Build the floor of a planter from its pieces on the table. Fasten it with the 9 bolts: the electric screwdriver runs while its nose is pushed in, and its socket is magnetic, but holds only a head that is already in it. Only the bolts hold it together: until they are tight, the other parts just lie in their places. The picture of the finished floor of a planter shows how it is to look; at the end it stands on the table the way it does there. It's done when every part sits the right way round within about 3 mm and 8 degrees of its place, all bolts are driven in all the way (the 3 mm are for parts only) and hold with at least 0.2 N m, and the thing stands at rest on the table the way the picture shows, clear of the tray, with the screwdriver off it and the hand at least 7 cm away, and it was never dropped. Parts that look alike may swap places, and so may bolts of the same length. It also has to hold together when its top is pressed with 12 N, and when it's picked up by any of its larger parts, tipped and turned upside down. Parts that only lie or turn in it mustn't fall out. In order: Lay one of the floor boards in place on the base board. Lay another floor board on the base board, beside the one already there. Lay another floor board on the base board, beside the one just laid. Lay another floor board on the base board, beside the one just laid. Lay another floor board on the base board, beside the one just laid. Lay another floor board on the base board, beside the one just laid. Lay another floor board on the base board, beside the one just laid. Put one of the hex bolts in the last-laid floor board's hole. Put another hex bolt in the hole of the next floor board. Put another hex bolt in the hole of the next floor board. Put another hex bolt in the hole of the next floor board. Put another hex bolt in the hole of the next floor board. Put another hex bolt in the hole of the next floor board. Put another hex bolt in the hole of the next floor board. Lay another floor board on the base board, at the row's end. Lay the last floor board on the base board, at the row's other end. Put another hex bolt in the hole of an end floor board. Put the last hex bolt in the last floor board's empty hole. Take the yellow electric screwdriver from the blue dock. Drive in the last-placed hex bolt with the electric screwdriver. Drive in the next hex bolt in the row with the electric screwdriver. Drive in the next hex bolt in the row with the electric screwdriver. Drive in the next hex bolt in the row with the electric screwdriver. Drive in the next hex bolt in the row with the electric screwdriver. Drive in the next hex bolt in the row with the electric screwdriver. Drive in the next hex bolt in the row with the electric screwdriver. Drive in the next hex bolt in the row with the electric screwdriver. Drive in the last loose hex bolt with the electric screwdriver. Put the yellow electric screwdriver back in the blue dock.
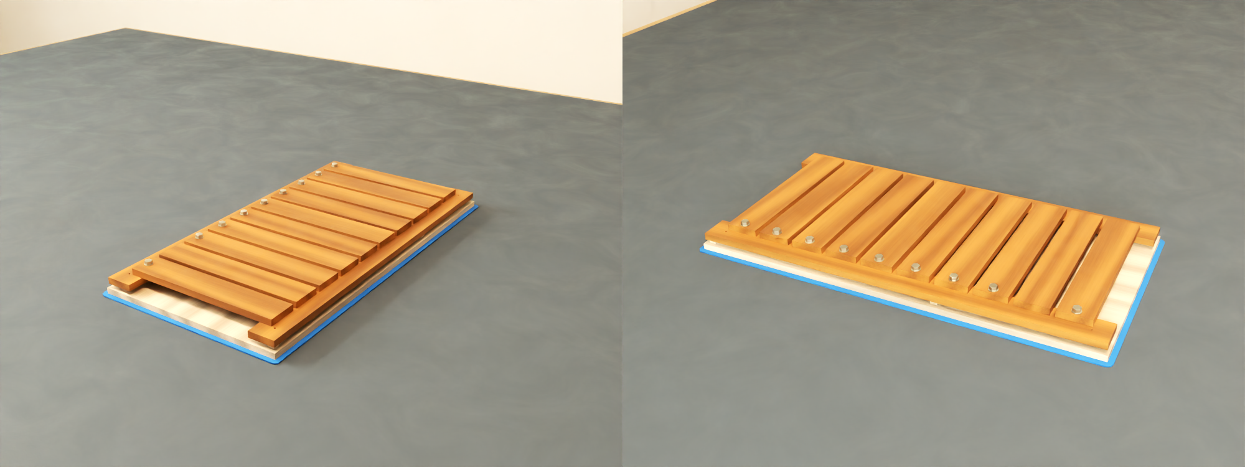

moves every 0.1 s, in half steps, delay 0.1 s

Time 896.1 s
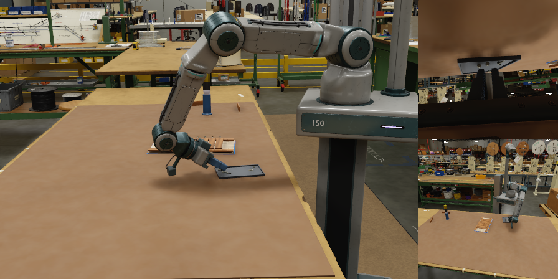C517 R509633613576555534462497592011e508526578

R500510500
hold
R500504500
hold
hold
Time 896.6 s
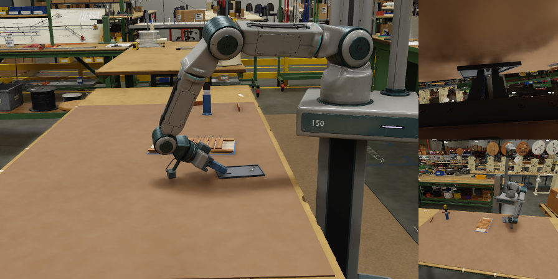C517 R509635613577555533463496593011e508528578

hold
hold
hold
hold
hold
hold
hold
hold
hold
R500502500500500500489
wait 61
R500500500
R500488500
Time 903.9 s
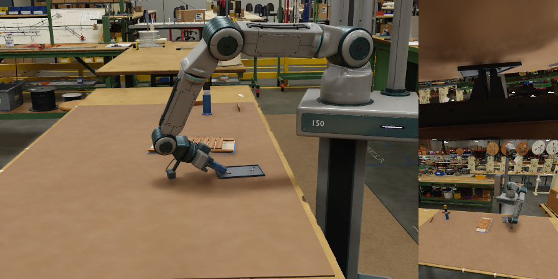C517 R509635613577554533463496593006e508529578

R500470500
R496450509502502507500
R491442522507508514500
R478458548516520528500
R466486572523530540500
